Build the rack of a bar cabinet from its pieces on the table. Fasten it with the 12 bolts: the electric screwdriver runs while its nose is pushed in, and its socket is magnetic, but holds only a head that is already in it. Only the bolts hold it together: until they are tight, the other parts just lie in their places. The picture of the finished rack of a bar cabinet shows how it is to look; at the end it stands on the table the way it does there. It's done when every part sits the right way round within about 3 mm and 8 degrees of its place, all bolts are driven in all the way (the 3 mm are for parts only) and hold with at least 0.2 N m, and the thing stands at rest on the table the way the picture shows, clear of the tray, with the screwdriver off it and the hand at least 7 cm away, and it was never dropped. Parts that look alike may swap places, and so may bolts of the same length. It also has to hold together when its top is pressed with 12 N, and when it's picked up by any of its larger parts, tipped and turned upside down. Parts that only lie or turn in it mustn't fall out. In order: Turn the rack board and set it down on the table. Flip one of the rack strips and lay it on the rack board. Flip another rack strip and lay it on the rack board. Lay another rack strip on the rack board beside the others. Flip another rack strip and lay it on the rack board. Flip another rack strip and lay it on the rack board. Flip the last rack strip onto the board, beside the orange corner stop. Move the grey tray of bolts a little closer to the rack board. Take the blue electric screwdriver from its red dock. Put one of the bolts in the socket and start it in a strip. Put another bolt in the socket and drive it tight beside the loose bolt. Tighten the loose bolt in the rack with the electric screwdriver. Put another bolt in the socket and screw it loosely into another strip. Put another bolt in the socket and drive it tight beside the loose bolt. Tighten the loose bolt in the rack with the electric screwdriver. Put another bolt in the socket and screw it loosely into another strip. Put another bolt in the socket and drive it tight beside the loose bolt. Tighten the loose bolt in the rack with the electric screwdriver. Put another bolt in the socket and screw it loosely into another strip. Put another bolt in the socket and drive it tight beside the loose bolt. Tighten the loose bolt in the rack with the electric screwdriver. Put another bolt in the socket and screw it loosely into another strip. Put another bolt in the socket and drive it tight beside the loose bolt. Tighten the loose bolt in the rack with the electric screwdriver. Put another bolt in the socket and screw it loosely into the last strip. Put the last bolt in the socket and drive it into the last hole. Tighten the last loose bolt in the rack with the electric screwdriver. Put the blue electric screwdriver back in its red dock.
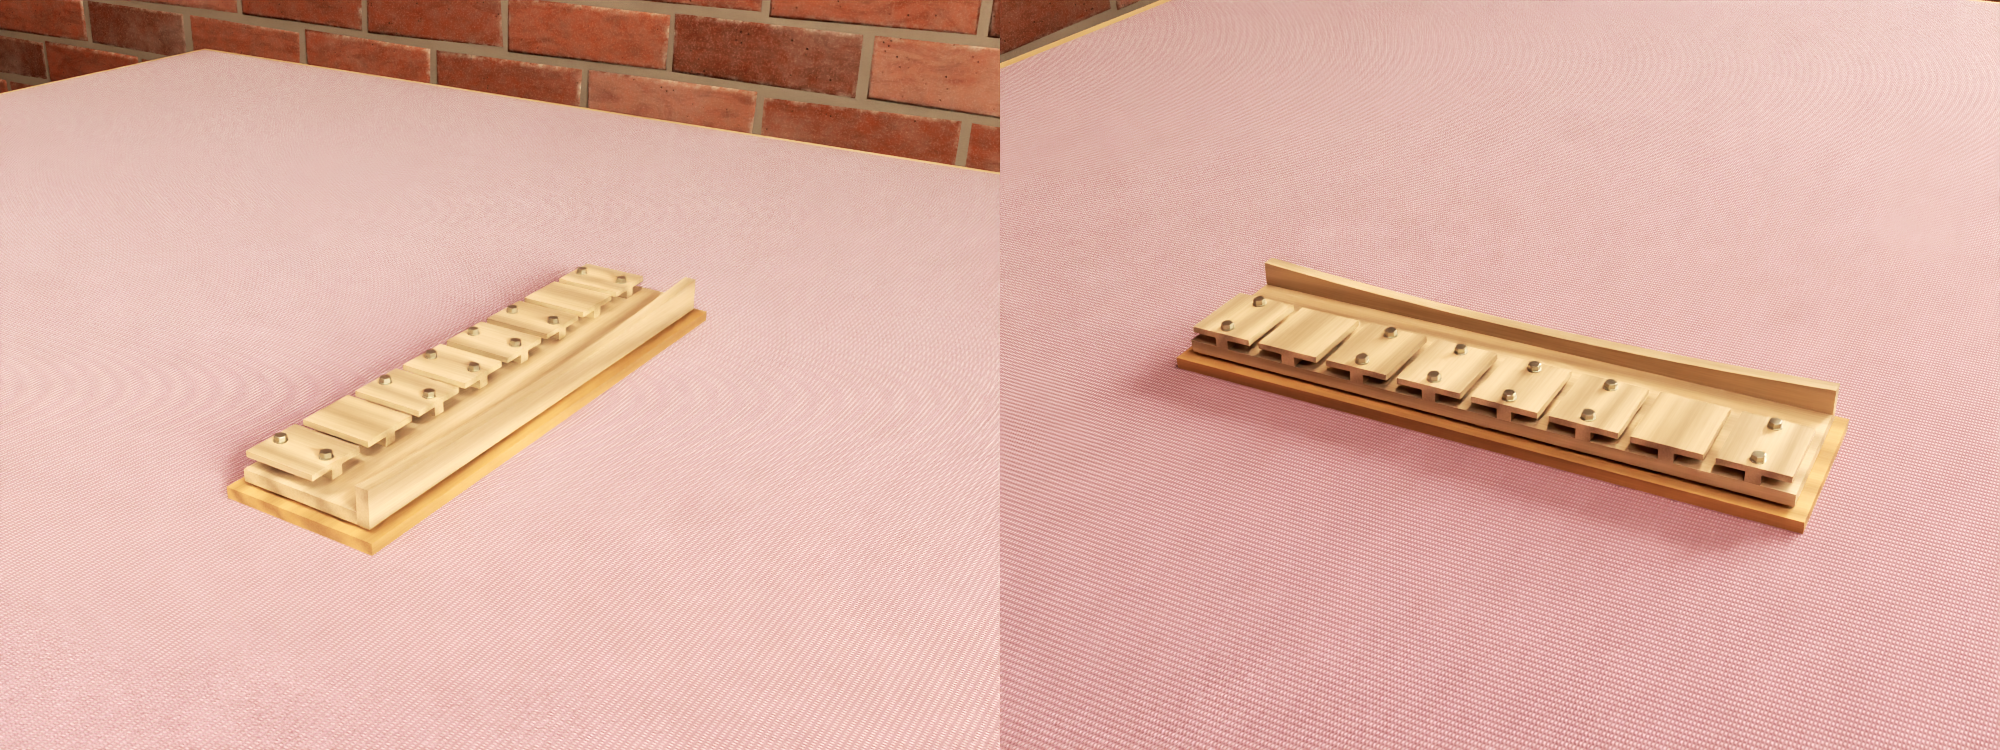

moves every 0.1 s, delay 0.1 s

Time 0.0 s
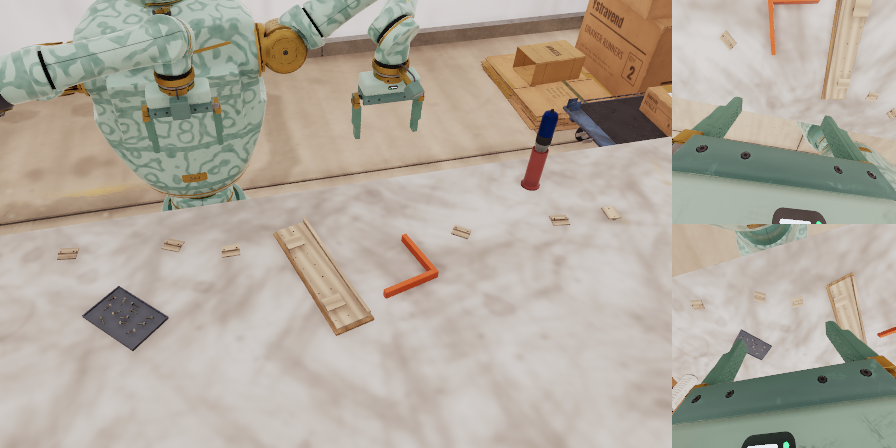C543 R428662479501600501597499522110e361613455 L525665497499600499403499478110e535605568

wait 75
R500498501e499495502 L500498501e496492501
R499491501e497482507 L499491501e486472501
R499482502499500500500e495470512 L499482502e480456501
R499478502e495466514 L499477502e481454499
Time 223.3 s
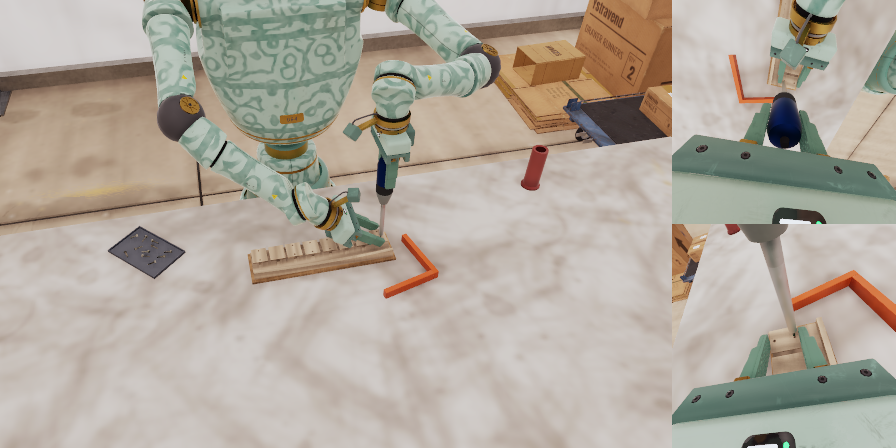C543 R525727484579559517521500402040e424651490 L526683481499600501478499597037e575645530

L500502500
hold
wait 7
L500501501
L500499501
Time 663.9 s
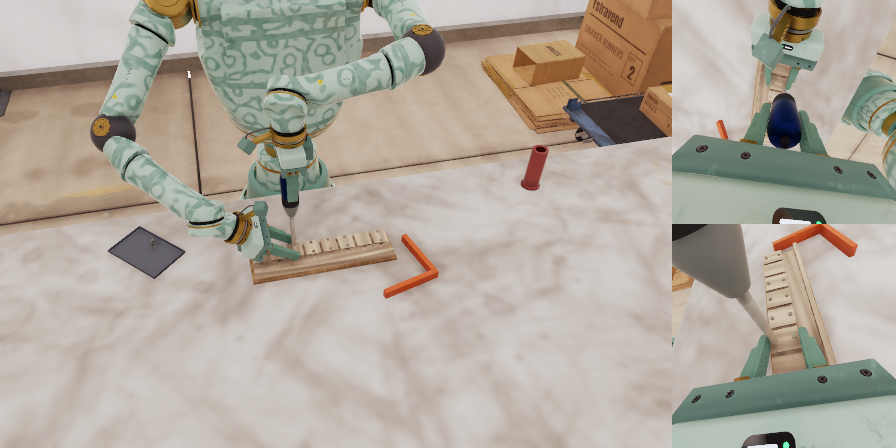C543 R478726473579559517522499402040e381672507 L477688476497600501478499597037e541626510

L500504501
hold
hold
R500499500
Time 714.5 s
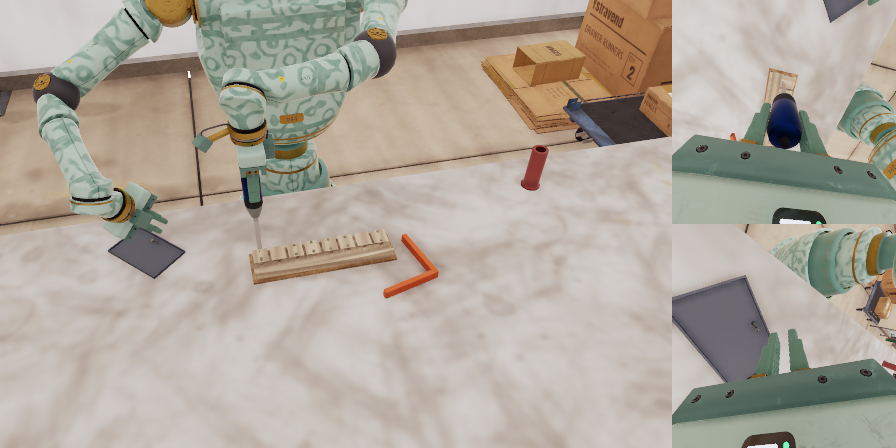C543 R402721485534581548547441565013e350657522 L459679466497600501478499597037e517628510

R500508501
hold
hold
hold
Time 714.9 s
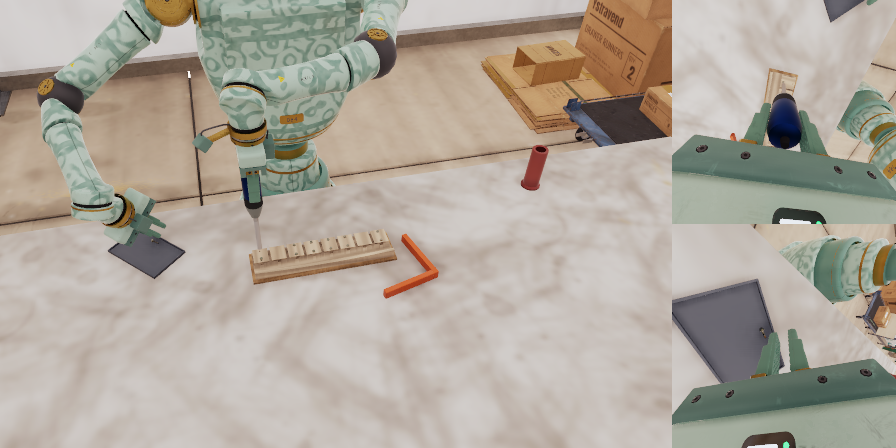C543 R400725486532581549545441568013e351660523 L459679465497600501478499597037e518628510

hold
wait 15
R500504500
R501510500
R501511501
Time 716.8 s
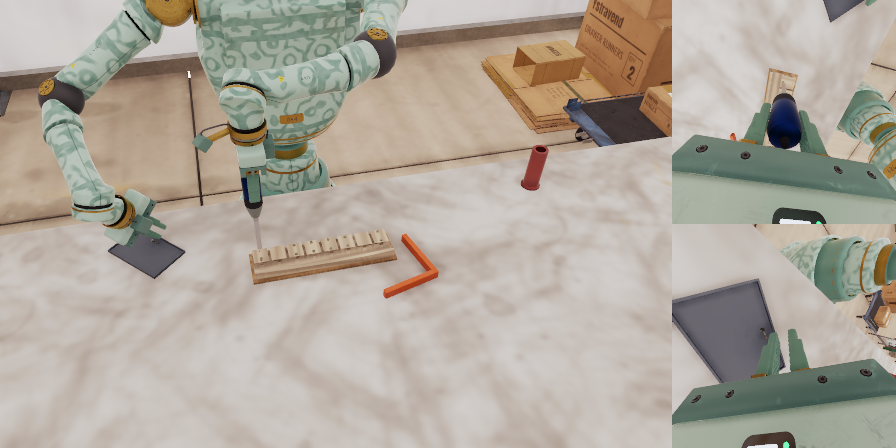C543 R401726486532581549545441567013e352660523 L459679466497600501478499597037e518628510

R500509501
R499505500
R499501498
R498499497
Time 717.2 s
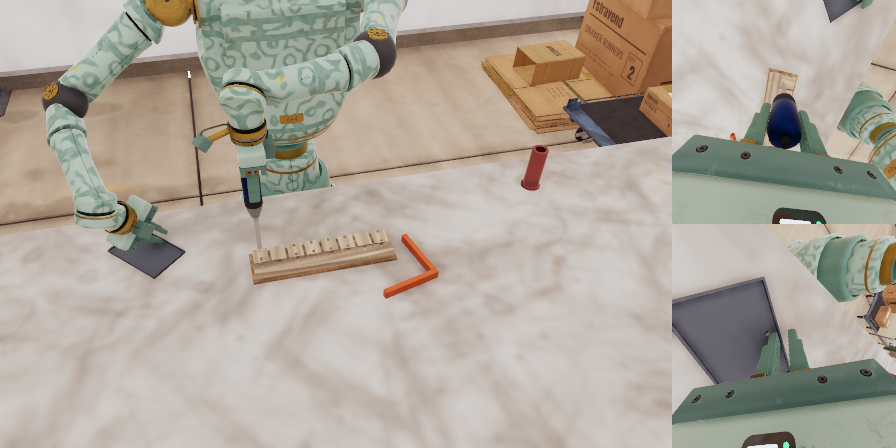C543 R400730486532581549545441567013e353662523 L459679466497600501478499597037e518628510

R498499498
R498499498
hold
R499499499
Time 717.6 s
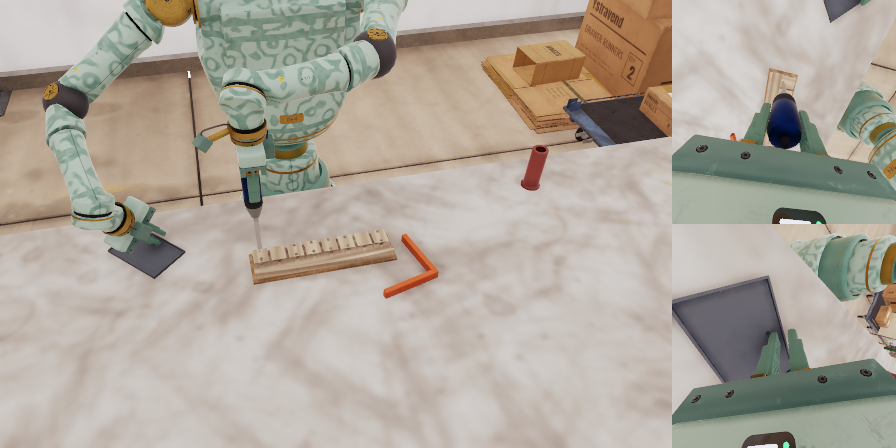C543 R400729484532581549545441567013e354662522 L459679466497600501478499597037e518628510

hold
hold
R500499500
hold
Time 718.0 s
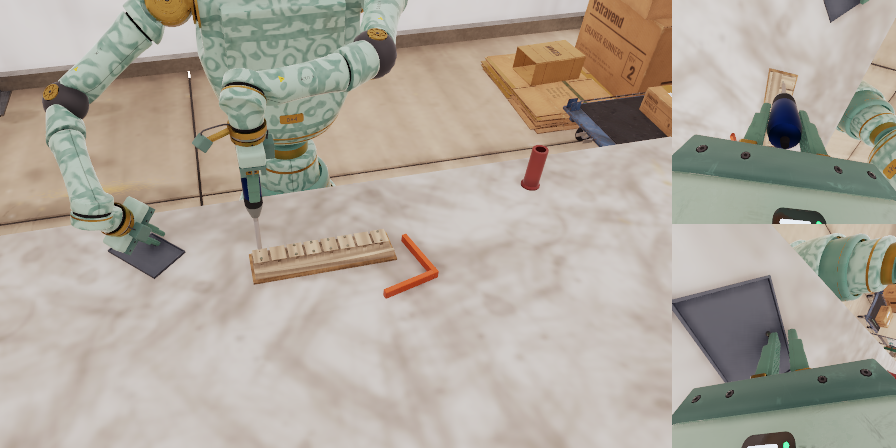C543 R399729484532581549545442567013e354662522 L459679465497600501478499597037e518628510

hold
hold
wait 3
R501496502
R501492502
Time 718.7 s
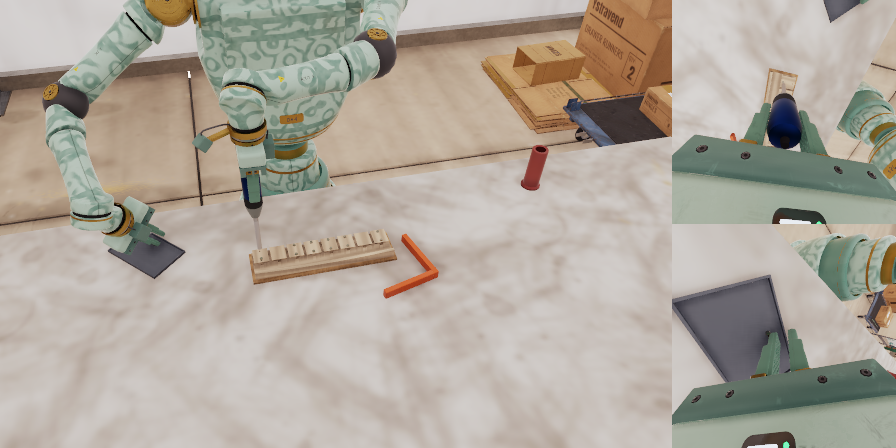C543 R399729484532581549545442567013e354662522 L459679466497600501478499597037e518628510

R500489501
R500489499499500500497
R500493498496499502507
R500498498491498504500
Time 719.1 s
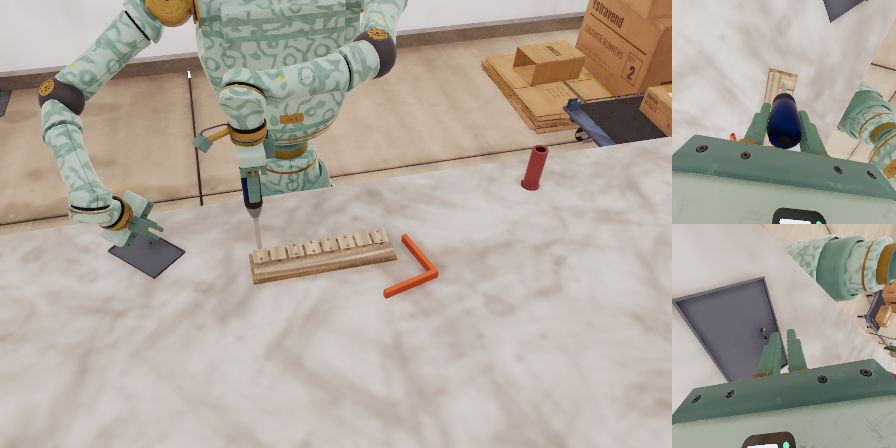C543 R400725484532582548545443568010e352660522 L459679465497600501478499597037e518628510

R500502498486497507500
R499503497482496510500
R499502495480495511500
R499501495480495511500
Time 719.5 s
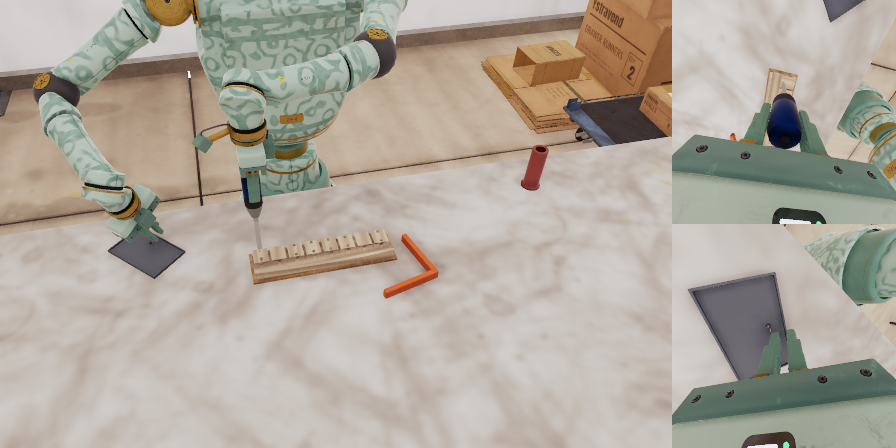C543 R399726482519594529547465581010e349658525 L459679466497600501478499597037e517628510

R499501496482496510500
R500501496484496509500
R500500497489497507500
R500499499494498504500
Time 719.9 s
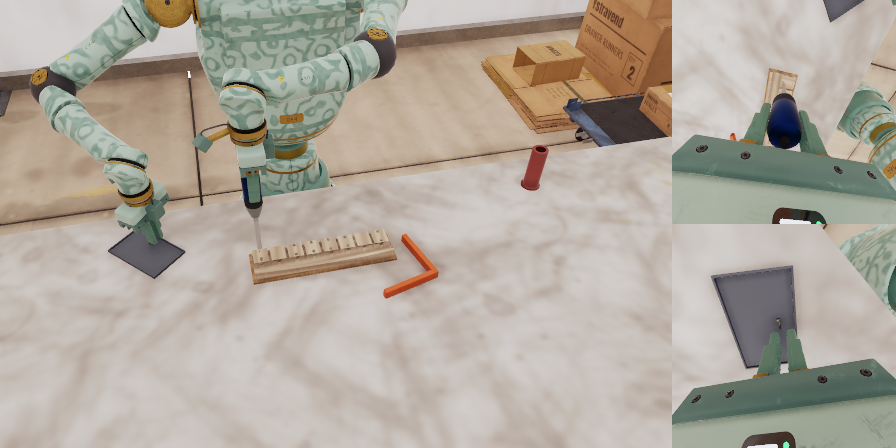C543 R399727480505600507545491589010e346657529 L459679466497600501478499597037e517628510

R500499500497499501500
R500499501499500500500
hold
hold
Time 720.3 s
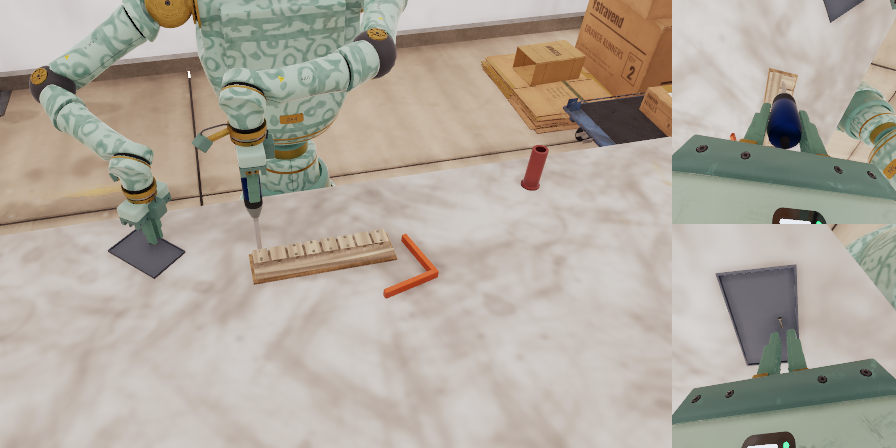C543 R399726480501600501544498590010e346657529 L459679465497600501478499597037e518628510

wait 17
R500500500500500500503
R498503501500503500500
R496507501500507500500
R496509501500507500500
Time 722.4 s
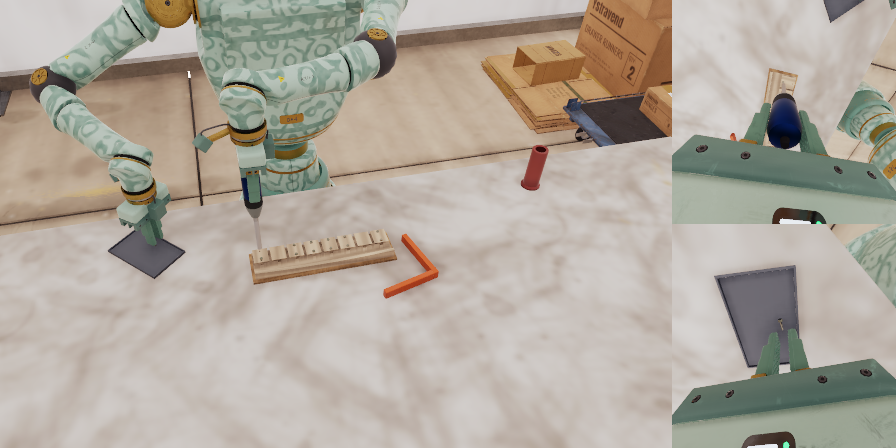C543 R398727480501600502546498589013e346657530 L459679466497600501478499597037e518628510

R498510501
R499508500
R500505500
R500502501
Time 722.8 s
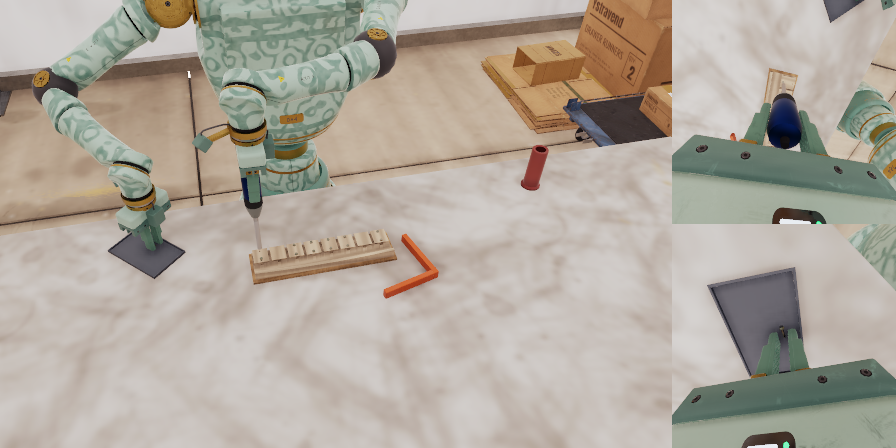C543 R397731480502600502551498586013e346659530 L459679466497600501478499597037e518628510

hold
hold
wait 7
R500499501500500501494
hold
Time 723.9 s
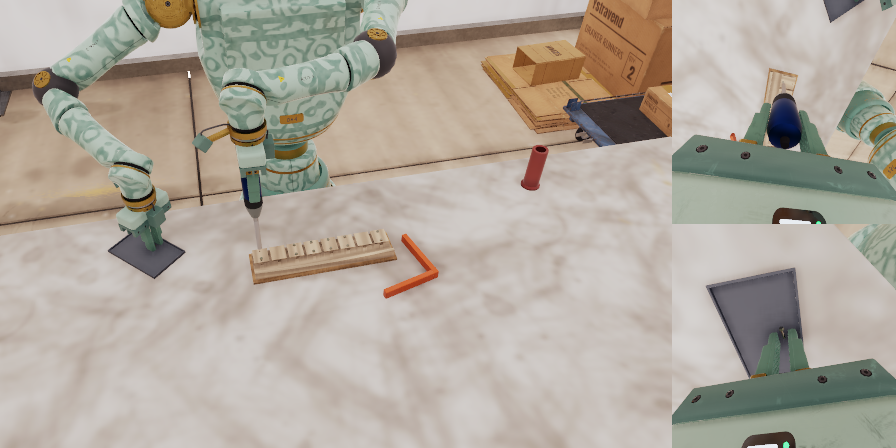C543 R397732480501600502551498586013e347659530 L459679466497600501478499597037e518628510

R501500500500500500497
hold
hold
R500499501
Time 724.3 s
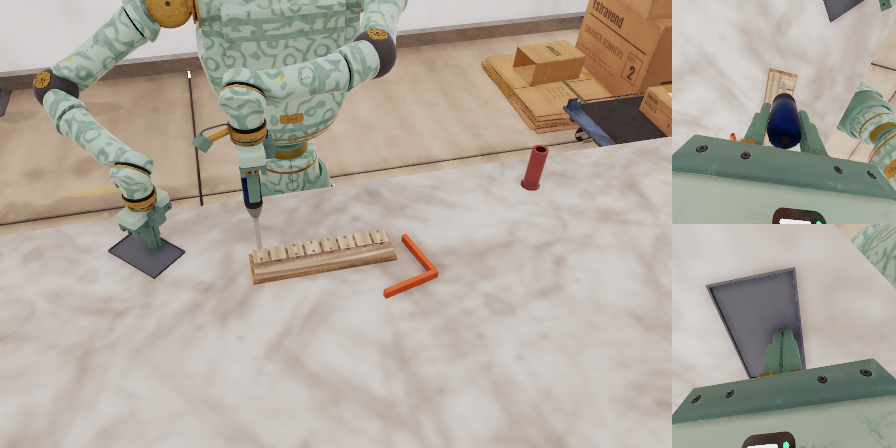C543 R397732480501600502550498586002e347659530 L459679466497600501478499597037e518628510

R500499501499500500497
hold
R500499500500500500500
hold
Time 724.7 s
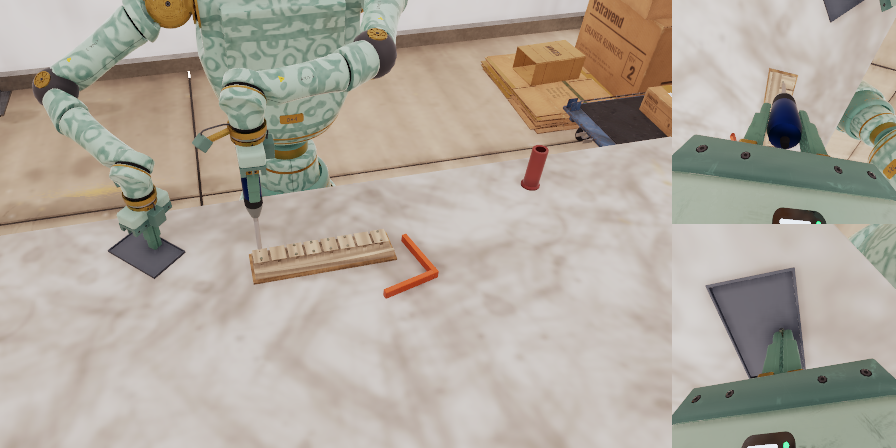C543 R397732480501600501550499586002e347659530 L459679466497600501478499597037e518628510

hold
R500500501
hold
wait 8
R500496500 L502495504
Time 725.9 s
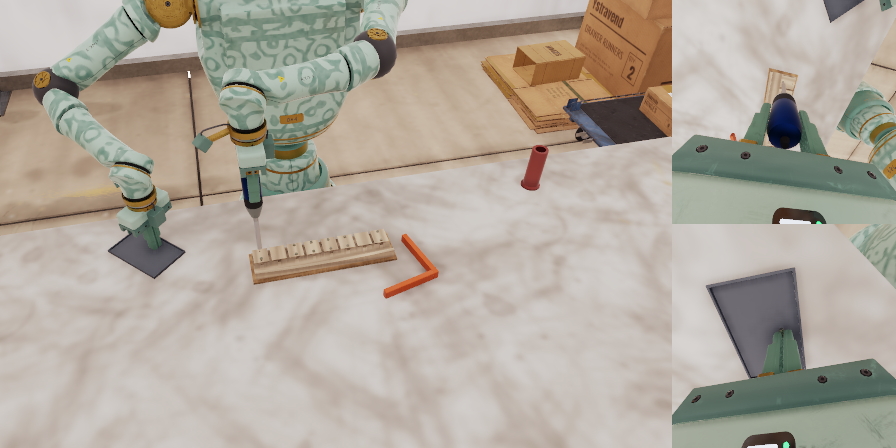C543 R397732480501600501550498586002e347659530 L459679466497600501478499597037e518628510

R500492501 L504491509
R500486501 L507487515
R500482501 L509484520
R506486501500508496500 L510482522
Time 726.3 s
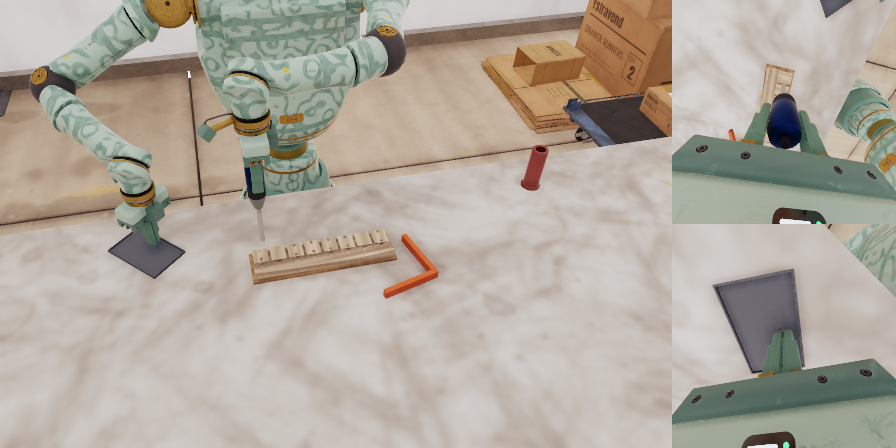C543 R397728480501600501550499586002e346657530 L462675470497600500478499597037e522626509

R514493503499518490500 L510482522
R524496505500529484500 L510482522
R532496506502539478500e494500514 L510482522
R535494506506543474500 L511482523
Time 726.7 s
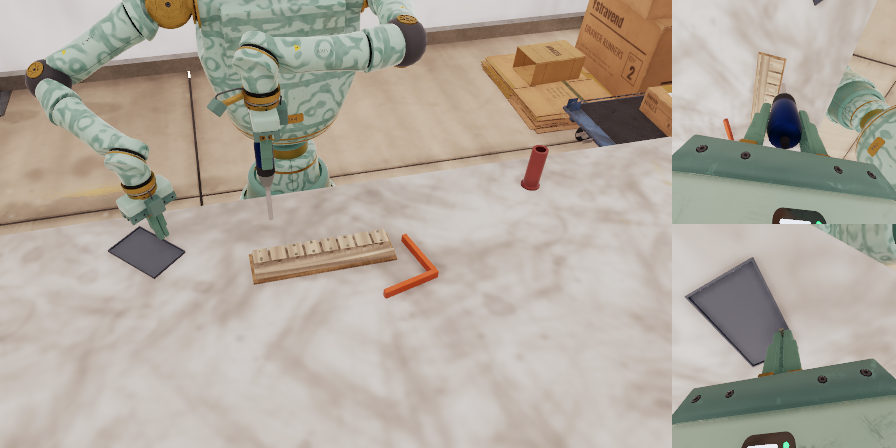C543 R405724481518598498575487565002e344655532 L466668479497600500478499597037e531621509

R536493507509543473500 L511483523
R535492506513542472500 L508491519
R534492505517540471500 L506502514
R534492505521538470500 L503507508
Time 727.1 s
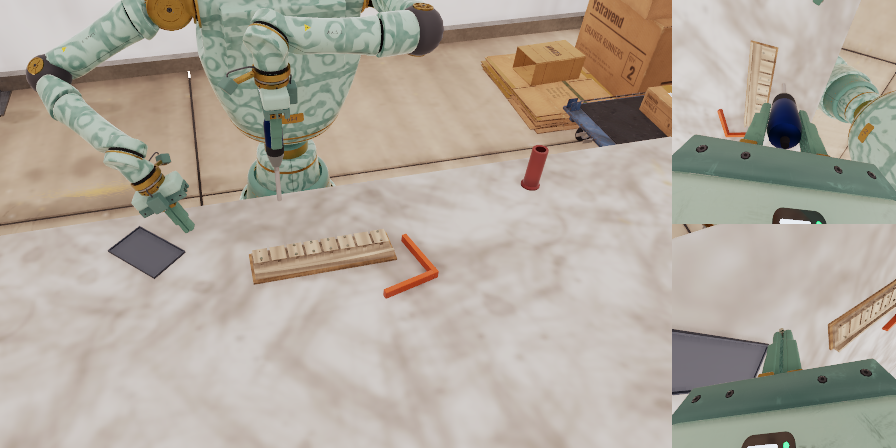C543 R420722484552585490585448505002e341655538 L470664488497600500478499597037e539616510

R534491506524536470500e504516518 L501506503
R534491506527533469500 L500503501
R534491506529530468500
R533491507532526468500
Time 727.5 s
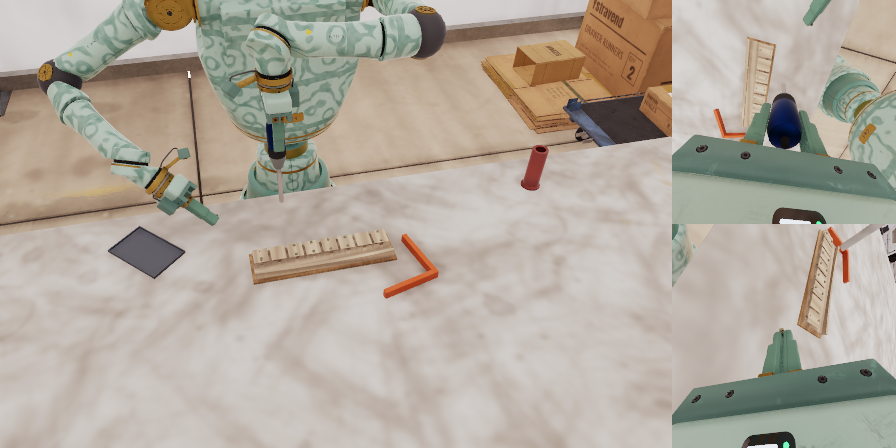C543 R434718486579560484543429445002e343661545 L470667489497600501478499597037e540617511

R532490508534522468500
R531490507536518468500
R531490506537514468500
R533490504533509471500
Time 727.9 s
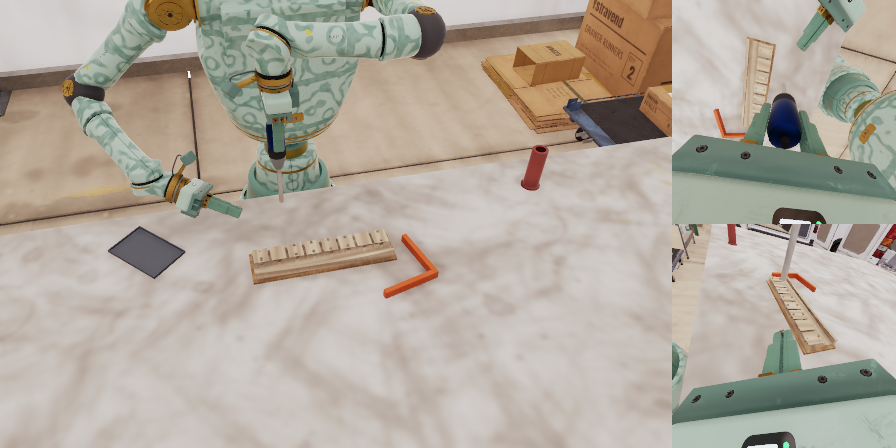C543 R447715489593531480495455411002e351674552 L470667489497600501478499597037e540617511

R535491503528506476500
R537493501518503485500
R536496497506501494500
R529498496501500499500
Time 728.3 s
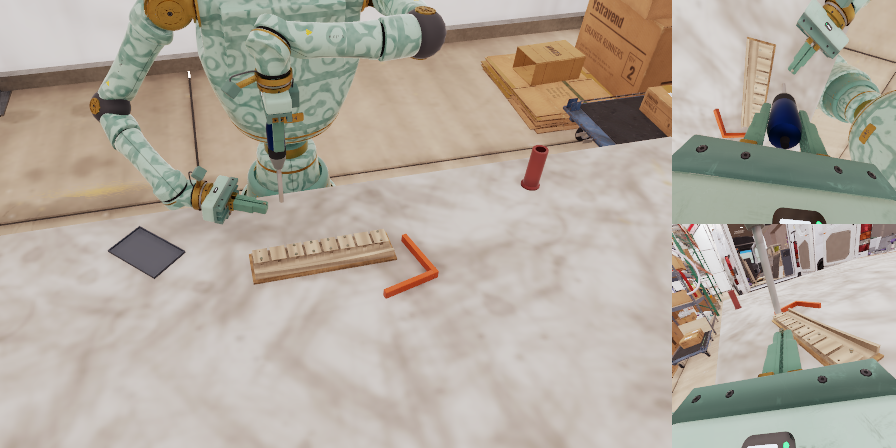C543 R464711490597505478478501403002e363685554 L470667489497600501478499597037e540617511

R518500497
R508500499
hold
hold
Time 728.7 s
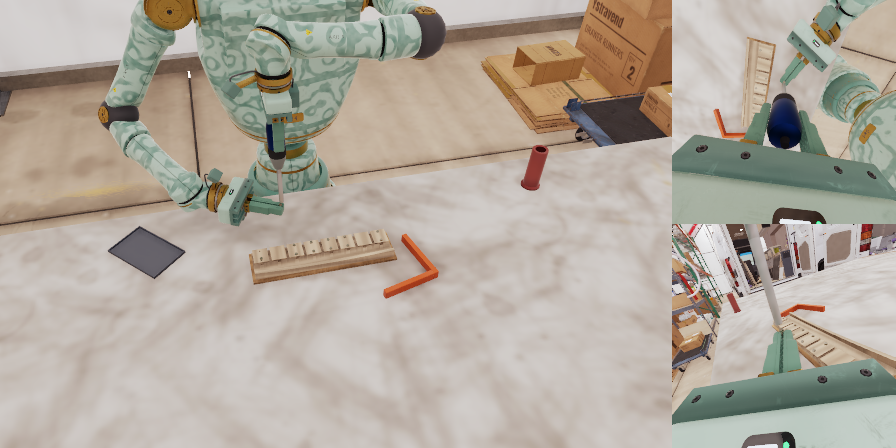C543 R471711489597505478478501403002e368688551 L470667489497600501478499597037e540617511

hold
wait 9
L500500500
L499502499
L499503499
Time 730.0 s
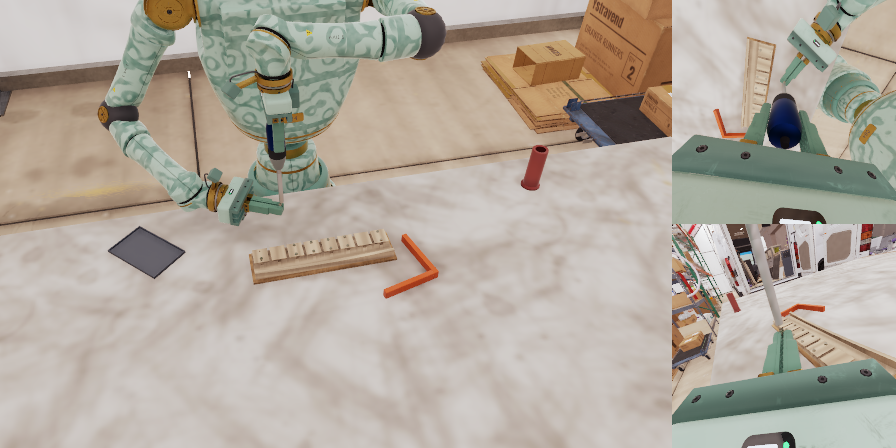C543 R471711489597506478478501403002e368688551 L470667489497600501478498597037e540617511

L499503500
L499503501
L500504501
L500505501
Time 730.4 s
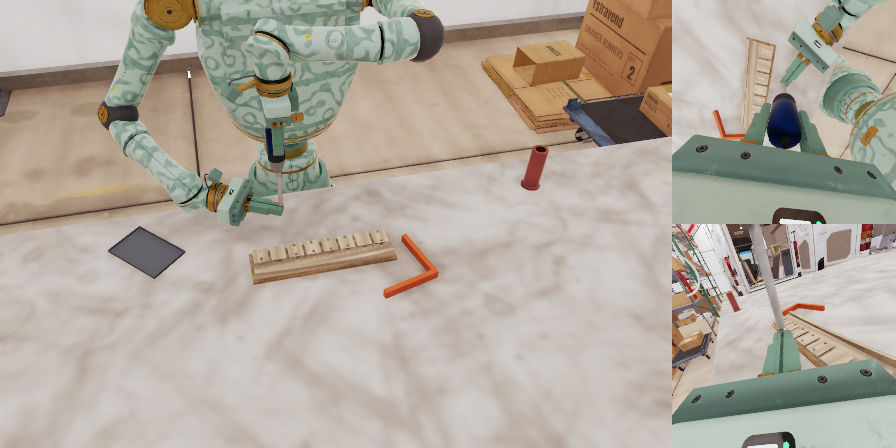C543 R471711489597506478478501403002e368688551 L470669489497600501478499597037e540619510

L500506501
L499505501
R500496500
hold
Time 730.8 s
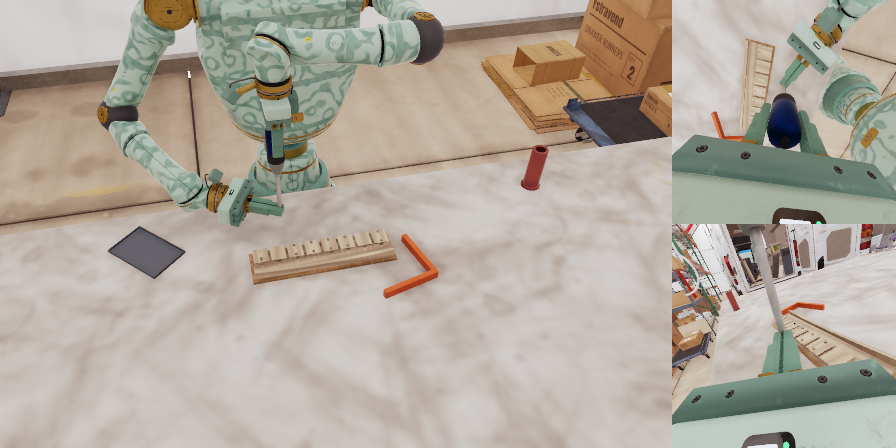C543 R471711489597507478478501403002e368688550 L470670489496600501478498597037e540620510

hold
L501501500
L501499500
L501498500
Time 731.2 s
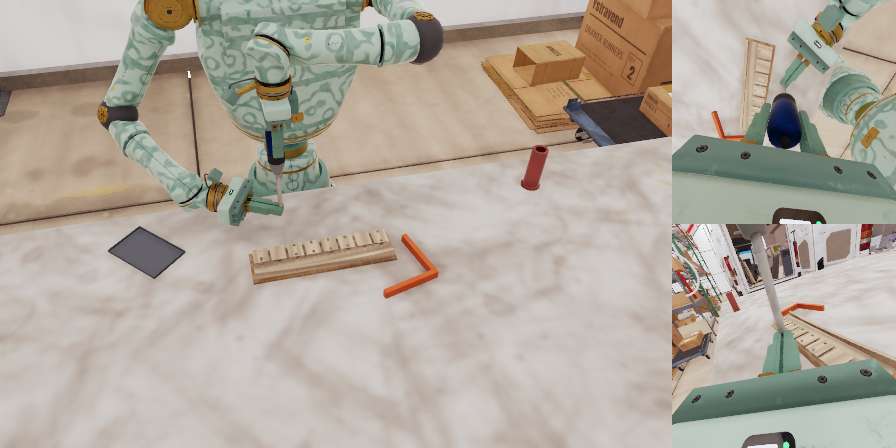C543 R471711489597506478477501403002e368688550 L470670489497600501478498597037e540620510

hold
hold
hold
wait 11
R500499501499500500540 L500499501
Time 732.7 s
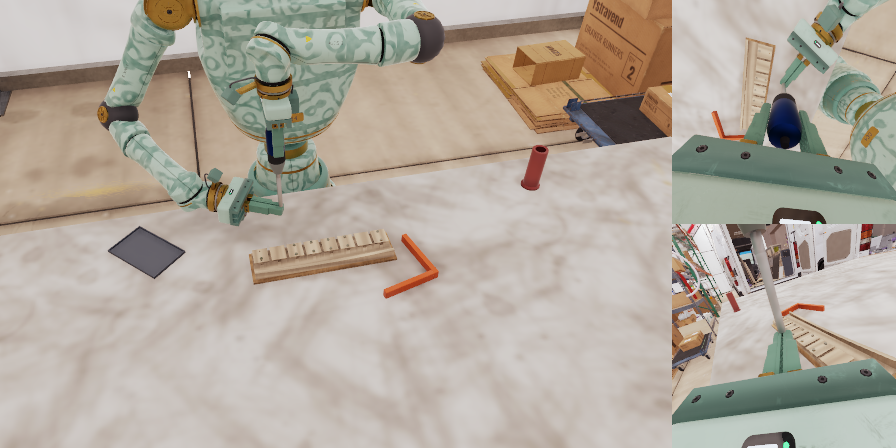C543 R471711489597506478478501403001e368688550 L470669489497600501478498597037e540619510

R500499501499500500540 L500498501
R496501499500500499540 L498494499
R489503495 L495490495
R486505490500497504500 L492492491
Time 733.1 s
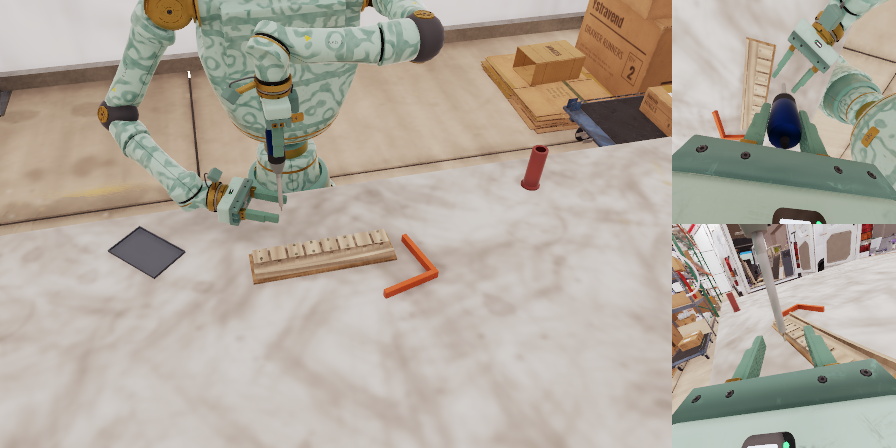C543 R471711488597505478478501403056e368688551 L470669488497600501478499597037e539619510

R487508486500492512500 L491497487
R489509483500488518500 L491502486
R490509482500487520500 L491505487
R489509483499487519500 L491505488
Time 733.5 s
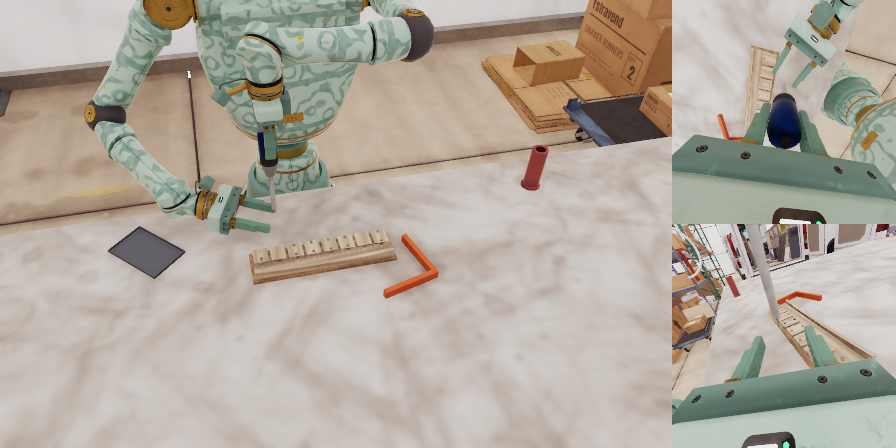C543 R466714484598516485485499401056e363682539 L467668484497600501478498597037e534618510

R488508483499486519500 L491505489
R487508482500485519500 L491506488
R488508482501486519500 L490508487
R490509483500488515500 L490512487
